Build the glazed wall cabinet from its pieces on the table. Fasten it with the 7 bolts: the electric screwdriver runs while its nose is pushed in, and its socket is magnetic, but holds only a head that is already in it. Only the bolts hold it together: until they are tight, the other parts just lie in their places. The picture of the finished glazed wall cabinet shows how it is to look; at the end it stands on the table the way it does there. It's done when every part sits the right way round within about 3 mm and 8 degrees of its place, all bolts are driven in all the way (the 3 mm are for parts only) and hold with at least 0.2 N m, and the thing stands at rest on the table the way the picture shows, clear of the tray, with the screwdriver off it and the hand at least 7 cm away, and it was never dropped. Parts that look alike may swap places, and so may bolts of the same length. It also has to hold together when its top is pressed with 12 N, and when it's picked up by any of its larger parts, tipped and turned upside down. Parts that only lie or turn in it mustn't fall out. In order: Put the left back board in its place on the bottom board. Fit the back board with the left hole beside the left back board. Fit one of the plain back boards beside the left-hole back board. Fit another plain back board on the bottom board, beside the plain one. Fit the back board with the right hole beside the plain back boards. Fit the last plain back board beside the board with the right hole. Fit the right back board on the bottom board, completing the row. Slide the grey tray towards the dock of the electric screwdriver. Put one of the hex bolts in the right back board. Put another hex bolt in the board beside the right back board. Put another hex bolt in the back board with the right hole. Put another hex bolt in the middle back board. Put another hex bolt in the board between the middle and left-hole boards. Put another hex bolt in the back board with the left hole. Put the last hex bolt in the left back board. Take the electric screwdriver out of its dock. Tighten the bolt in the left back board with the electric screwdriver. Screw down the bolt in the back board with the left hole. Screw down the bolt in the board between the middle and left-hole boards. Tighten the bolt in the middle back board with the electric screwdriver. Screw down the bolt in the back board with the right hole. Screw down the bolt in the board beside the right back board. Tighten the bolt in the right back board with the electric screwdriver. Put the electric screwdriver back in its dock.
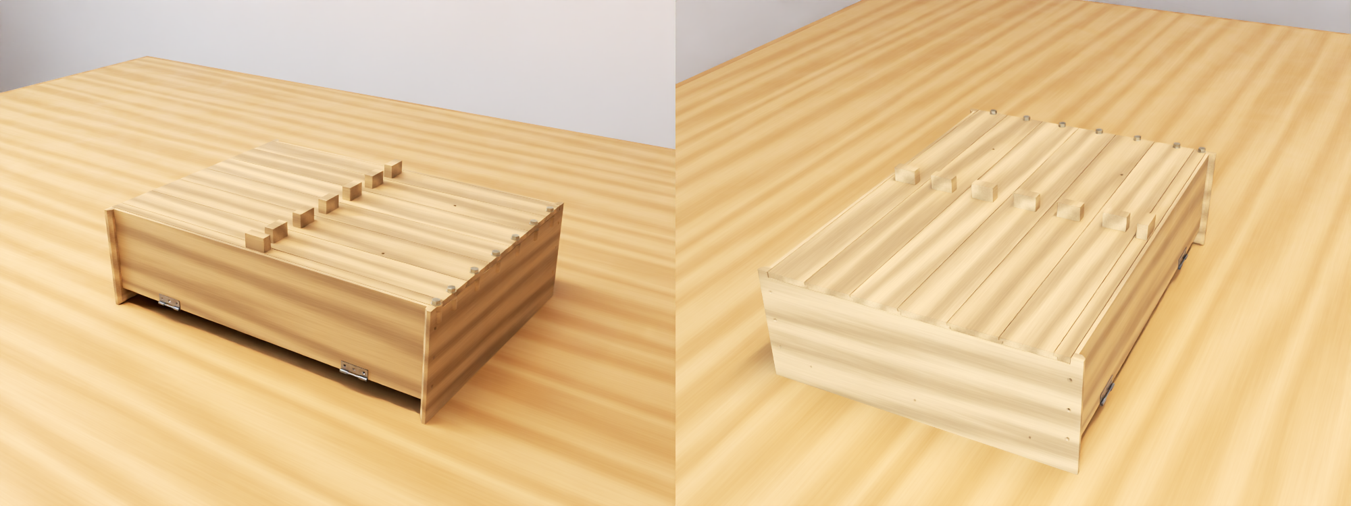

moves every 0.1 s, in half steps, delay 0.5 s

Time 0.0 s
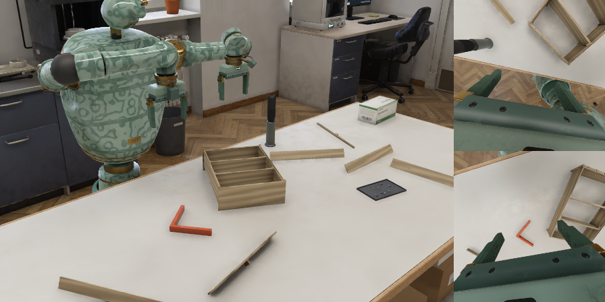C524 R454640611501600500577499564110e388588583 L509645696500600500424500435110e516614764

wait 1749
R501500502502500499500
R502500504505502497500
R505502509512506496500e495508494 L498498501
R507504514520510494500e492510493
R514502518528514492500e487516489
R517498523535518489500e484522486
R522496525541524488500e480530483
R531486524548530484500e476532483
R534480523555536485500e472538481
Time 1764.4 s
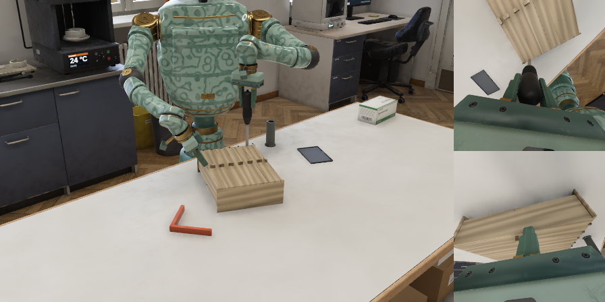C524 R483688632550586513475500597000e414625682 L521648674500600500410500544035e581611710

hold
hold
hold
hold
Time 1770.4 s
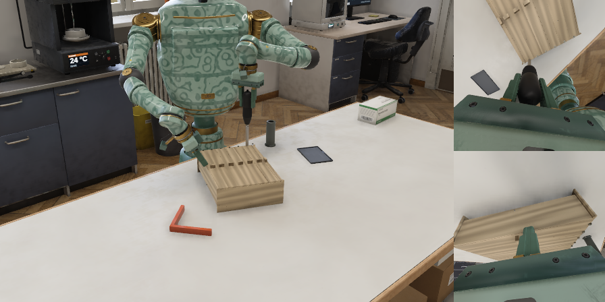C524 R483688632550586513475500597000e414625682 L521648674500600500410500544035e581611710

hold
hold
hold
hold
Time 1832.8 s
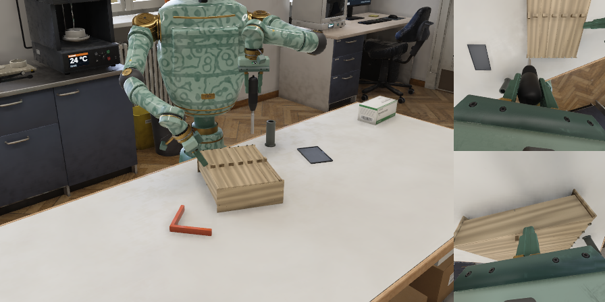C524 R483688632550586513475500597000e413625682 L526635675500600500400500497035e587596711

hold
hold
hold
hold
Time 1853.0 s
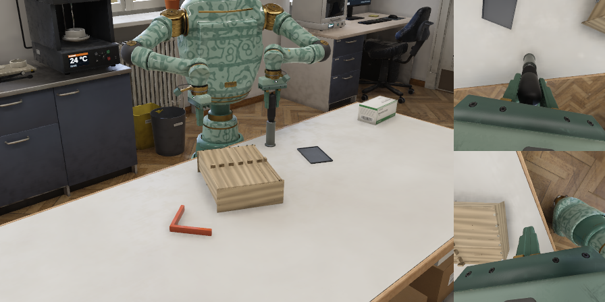C524 R476672687500600501450499587000e410606716 L550668727500600499406500465035e606619773

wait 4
L499500503502500499527
hold
L501500502
hold
L501490502
L501474502
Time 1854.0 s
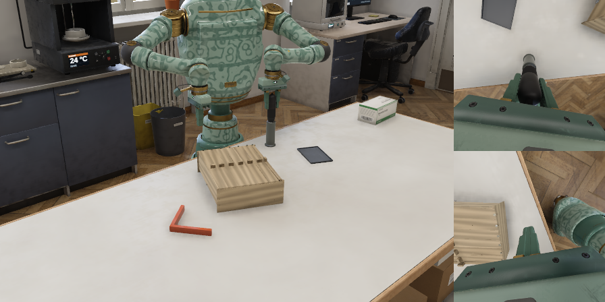C524 R476672687500600501450499587000e410606716 L550668727500600498406500465043e606619773

L500454500
L500436500
L500426500
L499424503
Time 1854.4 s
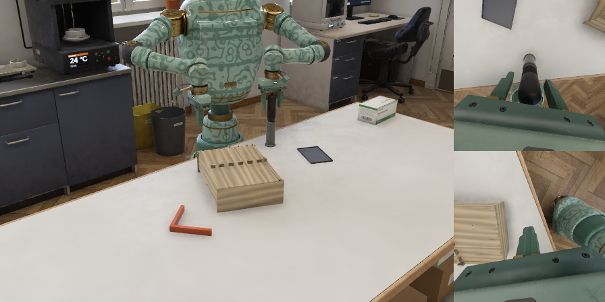C524 R476672687500600501450499587000e410606716 L550668727500600499406500465062e606619773

L499434503e504454491
L501446502
L500464500
hold
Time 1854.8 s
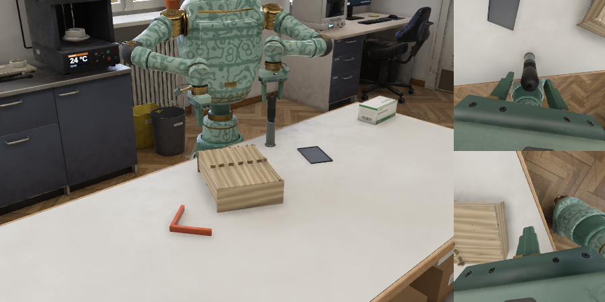C524 R476672687500600501450499587000e410606716 L550657727500600499406500465062e607612771

hold
hold
hold
L498498501
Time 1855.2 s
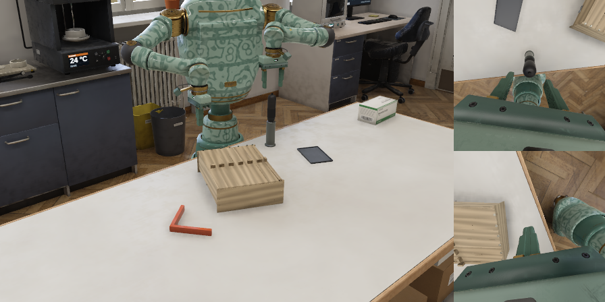C524 R476672687500600501450499587000e410606716 L550644727500600499406500465062e608600769

hold
hold
hold
hold
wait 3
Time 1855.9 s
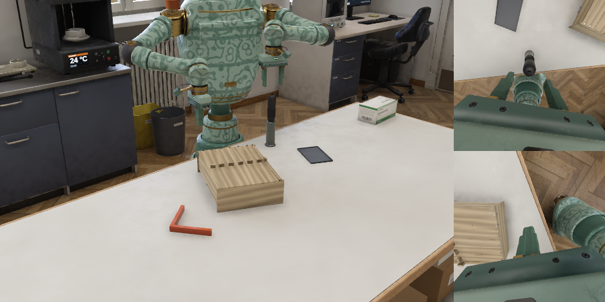C524 R476672687500600501450499587000e410606716 L550643727500600499406500465062e608600769

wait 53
R500496500500500500518
R501486502
R501474502500500500533
R499466503
R498464501500500500518
R500466500
R500472500
hold
hold
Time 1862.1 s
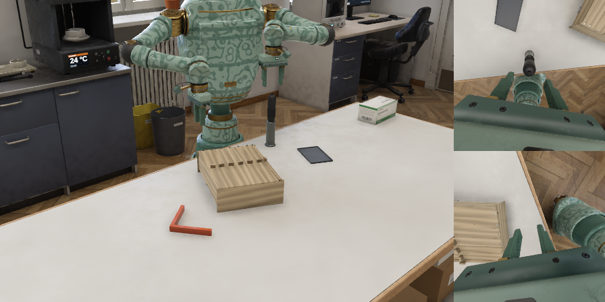C524 R476668687500600501451499587042e410604716 L550643727500600499406500465062e608600769

R499498503
hold
R500498500
hold
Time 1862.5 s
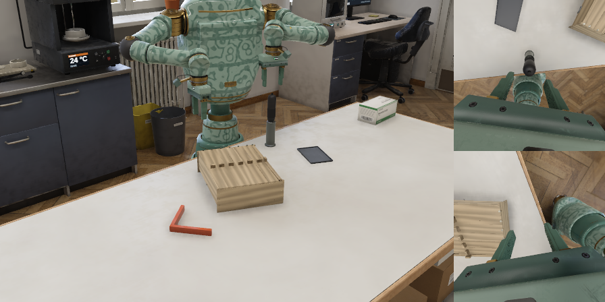C524 R476662687500600501451500587060e409601716 L550643727500600499406500465062e608600769

hold
hold
hold
hold
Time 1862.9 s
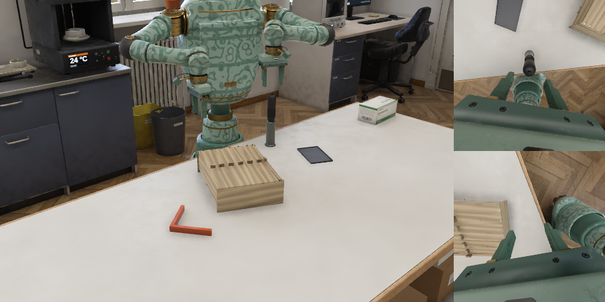C524 R476662687500600501451499587060e409601716 L550643727500600499406500465062e608600769

hold
hold
hold
hold
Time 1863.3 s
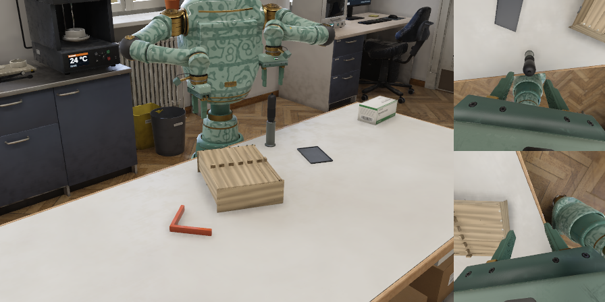C524 R476662687500600501451499587060e409601716 L550643727500600499406500465062e608600769

hold
hold
hold
hold
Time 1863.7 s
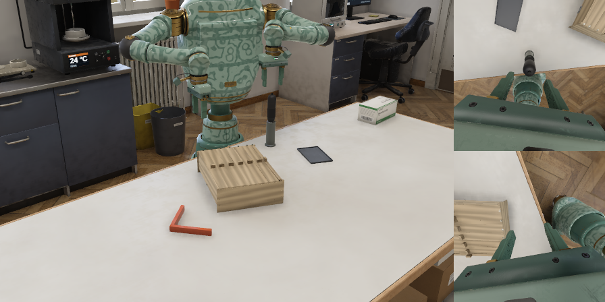C524 R476662687500600501451499587060e409601716 L550643727500600499406500465062e608600769

done
